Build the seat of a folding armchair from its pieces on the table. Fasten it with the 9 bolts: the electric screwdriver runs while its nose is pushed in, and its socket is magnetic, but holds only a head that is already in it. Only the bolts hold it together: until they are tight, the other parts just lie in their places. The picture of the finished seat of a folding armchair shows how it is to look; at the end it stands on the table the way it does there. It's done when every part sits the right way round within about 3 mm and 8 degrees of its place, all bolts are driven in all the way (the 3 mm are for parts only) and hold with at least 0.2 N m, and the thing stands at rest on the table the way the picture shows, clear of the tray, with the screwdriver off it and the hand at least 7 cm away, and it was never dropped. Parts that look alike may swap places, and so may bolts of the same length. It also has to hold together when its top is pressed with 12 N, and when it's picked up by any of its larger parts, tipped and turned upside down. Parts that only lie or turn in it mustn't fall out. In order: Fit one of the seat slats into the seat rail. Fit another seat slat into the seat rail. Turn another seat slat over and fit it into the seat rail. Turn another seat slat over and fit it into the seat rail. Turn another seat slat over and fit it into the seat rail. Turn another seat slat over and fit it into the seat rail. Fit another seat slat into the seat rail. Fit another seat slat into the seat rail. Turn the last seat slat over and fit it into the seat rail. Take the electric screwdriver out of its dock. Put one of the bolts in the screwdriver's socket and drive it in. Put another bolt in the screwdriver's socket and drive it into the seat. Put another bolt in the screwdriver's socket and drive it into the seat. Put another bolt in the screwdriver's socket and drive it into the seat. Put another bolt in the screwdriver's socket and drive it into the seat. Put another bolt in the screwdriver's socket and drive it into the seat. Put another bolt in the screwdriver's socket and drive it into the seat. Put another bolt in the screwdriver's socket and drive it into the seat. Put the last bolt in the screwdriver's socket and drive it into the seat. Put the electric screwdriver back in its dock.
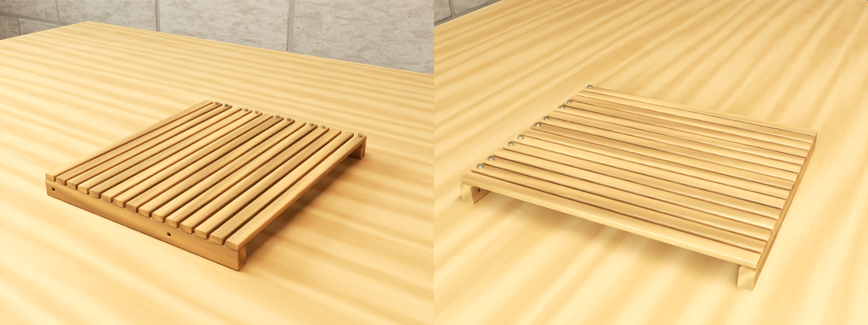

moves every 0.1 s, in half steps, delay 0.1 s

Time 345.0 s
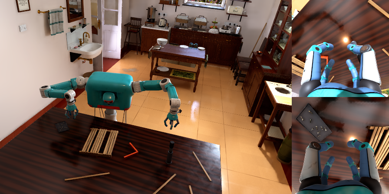C529 R362784652501600500566500425050t500469623i532500623m500532623r468500623e298745684 L570759606500600502600501494050t500531623i532500623m500468623r468500623e560704677

L585498508499454499500
L563498506499466499500
L540496504499480499500
L514494503499492499500
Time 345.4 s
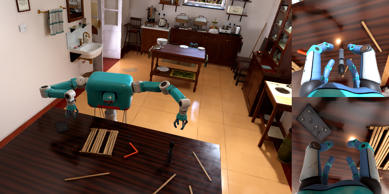C529 R362784652501600500566500425050t500469623i532500623m500532623r468500623e298745684 L589760608500600500595500530050t500531623i532500623m500468623r468500623e559709674

L503496503
hold
hold
hold
hold
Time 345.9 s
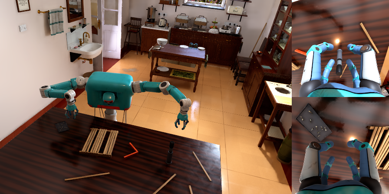C529 R362784652501600500566500425050t500469623i532500623m500532623r468500623e298745684 L590760608500600500595500531050t500531623i532500623m500468623r468500623e559710673

B500500499
R496496504 L496496496 B500500493
R490496510500504500500 L484496483500502500500 B500500483
R481498518500508500500 L467496468500506500500 B500500471
R475498526500508500500 L456496456500510500500 B500499461
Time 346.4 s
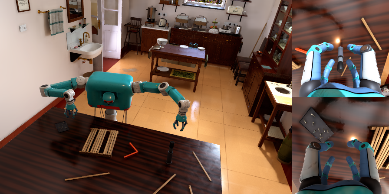C529 R358784655501600500563500422050t500469623i532500623m500532623r468500623e297745688 L585760600500600500596500527050t500531623i532500623m500468623r468500623e557710669

R474498528500508500500 L452498455500510500500 B501498452
R474498525500508500500 L450498459500508500500 B501496444
R475498526500508500500 L451496466500508500500 B501495438
R479496525500508500500 L458496476500508500500 B501493433
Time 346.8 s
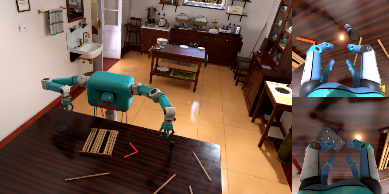C529 R345784670501600500547500412050t500469623i532500623m500532623r468500623e290742716 L557760574500600500600500509050t500531623i532500623m500468623r468500623e538714644

R481496521500506500500 L461498482500506500500 B501490429
R484498518500504500500 L464498488500504500500 B501488426
R487498518 L469496496 B501485426
R490498512500502500500 L480496502 B501482428
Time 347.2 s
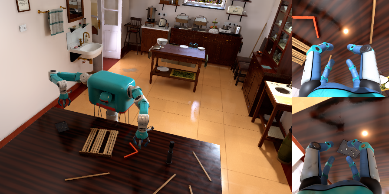C529 R331784698501600500519500402050t500469623i532500623m500532623r468500623e291738755 L505760545500600501598500479050t500531623i532500623m500468623r468500623e508717618

R490496510 L490496507 B501479427
R490496507 L493496507 B502477429
R493496504 L500496508 B503474431
R493498501500498500500 L503496511 B504472437
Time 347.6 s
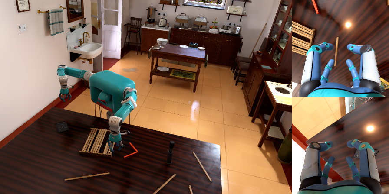C529 R326784723501600500496500400050t500469623i532500623m500532623r468500623e302736788 L462759534500600500591500458050t500531623i532500623m500468623r468500623e485714604

R493498493500496500500 L518498510500496500500 B505470447
R495496483500494500500 L539498510499494501500 B506468457
R491498473500490500500 L554498507500492500500 B506465472
R491498464500488500500 L569496506500488500500 B504464486
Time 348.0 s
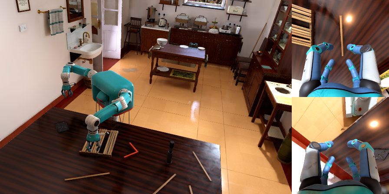C529 R324784739501600499482499402050t500469623i532500623m500532623r468500623e315737810 L431760532500600500583500445050t500531623i532500623m500468623r468500623e469710595

R495496463500490500500 L575496506500488500500 B503463493
R501494475500492500500 L563494509499492501500 B502463494
R498498483500494500500 L534496507500496500500
R497498489 L523498503500496500500
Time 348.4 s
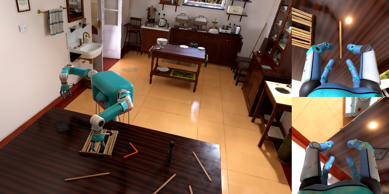C529 R323784733501600499487499401050t500469623i532500623m500532623r468500623e314741805 L441759533500600500586500450050t500531623i532500623m500468623r468500623e479707594

L516498502
R501496499499498501500
hold
L501496501
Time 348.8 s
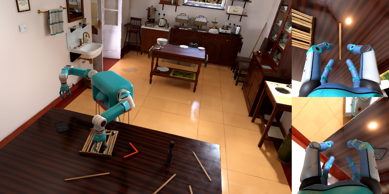C529 R323784732501600499489499401050t500469623i532500623m500532623r468500623e313742803 L443760533500600500587500451050t500531623i532500623m500468623r468500623e482707595

hold
hold
hold
B500500500
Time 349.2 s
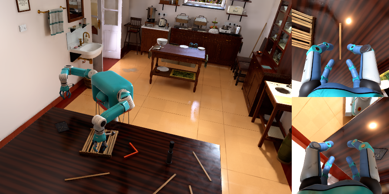C529 R323784732501600499489499401050t500469623i532500623m500532623r468500623e313742804 L443760533500600500587500450050t500531623i532500623m500468623r468500623e482707595

hold
R501498501 L503498503
R500498497 L508498500
hold
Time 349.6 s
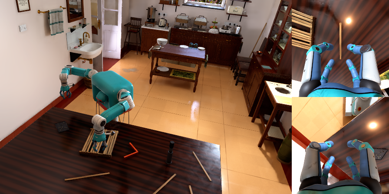C529 R323784733501600499488499401050t500469623i532500623m500532623r468500623e314742804 L443760533500600500587500450050t500531623i532500623m500468623r468500623e482706594

R501496499 L504496502
hold
hold
R503498503 L500498500
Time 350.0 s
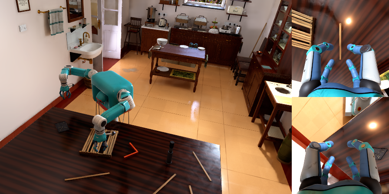C529 R323784732501600499489499401050t500469623i532500623m500532623r468500623e313743803 L444760533500600500587500450050t500531623i532500623m500468623r468500623e483706595

L499498501
L497496503
R500496503 L499496501
R501496504 L497496500
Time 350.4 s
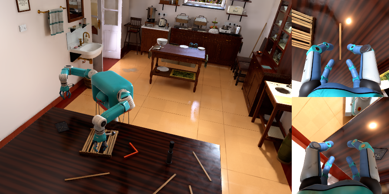C529 R323784732501600499489499401050t500469623i532500623m500532623r468500623e313743803 L443760533500600500587500451050t500531623i532500623m500468623r468500623e482707595

hold
hold
hold
hold
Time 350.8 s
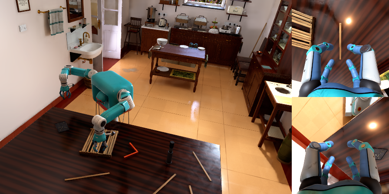C529 R323784732501600499489499401050t500469623i532500623m500532623r468500623e313742804 L443760533500600500587500451050t500531623i532500623m500468623r468500623e482707594

hold
hold
hold
hold
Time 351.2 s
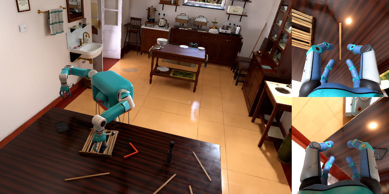C529 R323784732501600499489499401050t500469623i532500623m500532623r468500623e313742804 L443760533500600500587500451050t500531623i532500623m500468623r468500623e482707594

hold
hold
hold
hold
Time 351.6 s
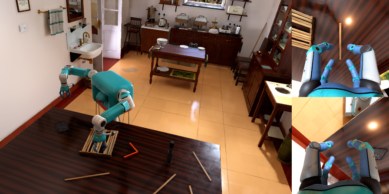C529 R323784732501600499489499401050t500469623i532500623m500532623r468500623e313742804 L443760533500600500587500451050t500531623i532500623m500468623r468500623e482707594

hold
hold
hold
hold
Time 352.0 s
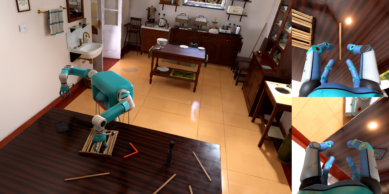C529 R323784732501600499489499401050t500469623i532500623m500532623r468500623e313742804 L443760533500600500587500451050t500531623i532500623m500468623r468500623e482707594

hold
hold
hold
hold
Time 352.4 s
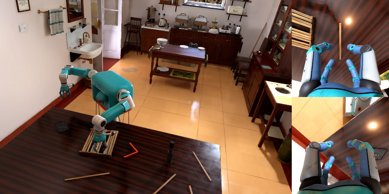C529 R323784732501600499489499401050t500469623i532500623m500532623r468500623e313742804 L443760533500600500587500451050t500531623i532500623m500468623r468500623e482707594

hold
hold
hold
hold
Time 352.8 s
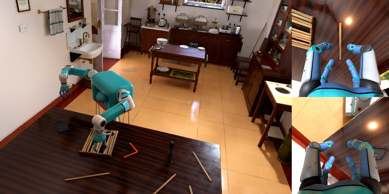C529 R323784732501600499489499401050t500469623i532500623m500532623r468500623e313742804 L443760533500600500587500451050t500531623i532500623m500468623r468500623e482707594

hold
hold
hold
hold
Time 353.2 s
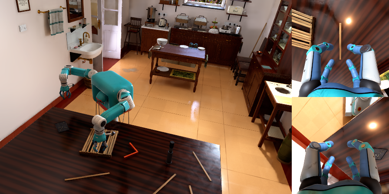C529 R323784732501600499489499401050t500469623i532500623m500532623r468500623e313742804 L443760533500600500587500451050t500531623i532500623m500468623r468500623e482707594

hold
hold
hold
hold
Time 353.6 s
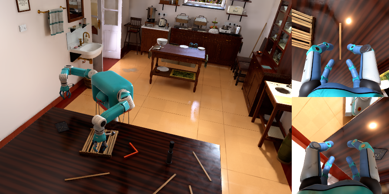C529 R323784732501600499489499401050t500469623i532500623m500532623r468500623e313742804 L443760533500600500587500451050t500531623i532500623m500468623r468500623e482707594

hold
hold
hold
hold
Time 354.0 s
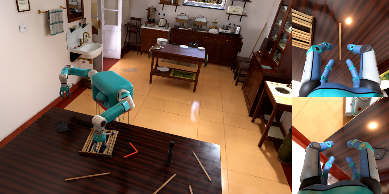C529 R323784732501600499489499401050t500469623i532500623m500532623r468500623e313742804 L443760533500600500587500451050t500531623i532500623m500468623r468500623e482707594

hold
hold
hold
hold
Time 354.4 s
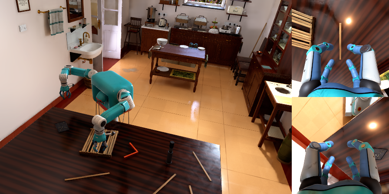C529 R323784732501600499489499401050t500469623i532500623m500532623r468500623e313742804 L443760533500600500587500451050t500531623i532500623m500468623r468500623e482707594

hold
hold
hold
hold
hold
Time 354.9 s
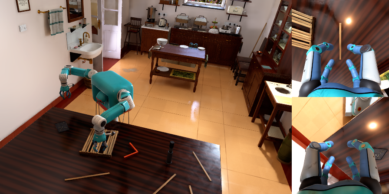C529 R323784732501600499489499401050t500469623i532500623m500532623r468500623e313742804 L443760533500600500587500451050t500531623i532500623m500468623r468500623e482707594

hold
hold
hold
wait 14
L501500501
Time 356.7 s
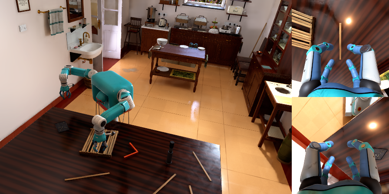C529 R323784732501600499489499401050t500469623i532500623m500532623r468500623e313742804 L443760533500600500587500451050t500531623i532500623m500468623r468500623e482707594

L504516502
L508540503
L514566503
L517586503
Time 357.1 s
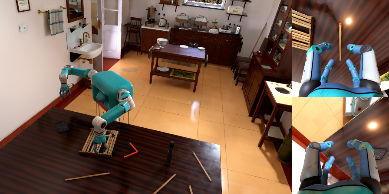C529 R323784732501600499489499401050t500469623i532500623m500532623r468500623e313742804 L443763533500600500587500451050t500531623i532500623m500468623r468500623e483708594

L520594503
L523596503
L518598502
L514598503
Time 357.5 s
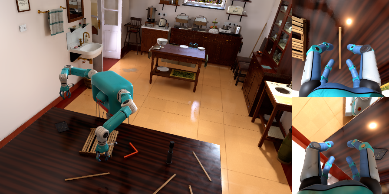C529 R323784732501600499489499401050t500469623i532500623m500532623r468500623e313742804 L448785534500600500587500451050t500531623i532500623m500468623r468500623e487714593

L514598503
L517596503e486536491
L517586503
L514570506500502500500
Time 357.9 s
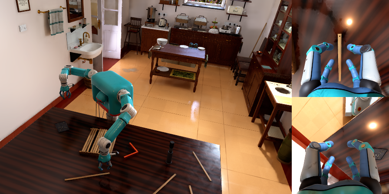C529 R323784732501600499489499401050t500469623i532500623m500532623r468500623e313743804 L451807534500600500587500451050t500531623i532500623m500468623r468500623e485723590

L508548506
L503534506
L500526503
L501520501
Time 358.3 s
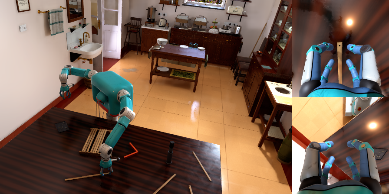C529 R323784732501600499489499401050t500469623i532500623m500532623r468500623e313743804 L453820535500600500587500450050t500531623i532500623m500468623r468500623e483729589

L501510501
hold
hold
hold
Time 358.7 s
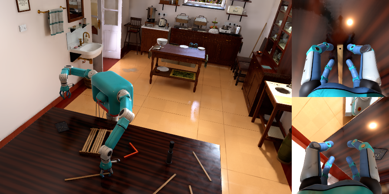C529 R323784732501600499489499401050t500469623i532500623m500532623r468500623e313743804 L452823535500600500586500450050t500531623i532500623m500468623r468500623e482730589

hold
hold
hold
L503498500
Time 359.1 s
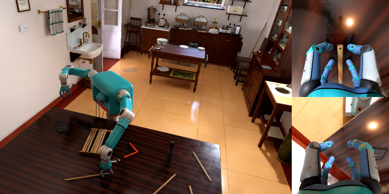C529 R323784732501600499489499401050t500469623i532500623m500532623r468500623e313743804 L452823535500600500586500450050t500531623i532500623m500468623r468500623e482730589

L503500500
L501502501
L501504501t500497500i497500500m500503500r503500500
Lt500489500i489500500m500512500r512500500
